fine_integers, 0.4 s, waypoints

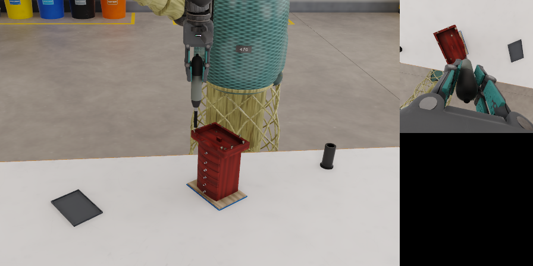R 657 -155 404, 0 0 -100, 10 -100 0, 30. Base. Camera 1823 -93 854, -87 -4 -49, -6 100 3
65738,-15483,40444,31355,1554,66,2991,0,0,0

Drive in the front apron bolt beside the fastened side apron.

65938,-15472,40044,31324,1639,92,0,-13,2,-1
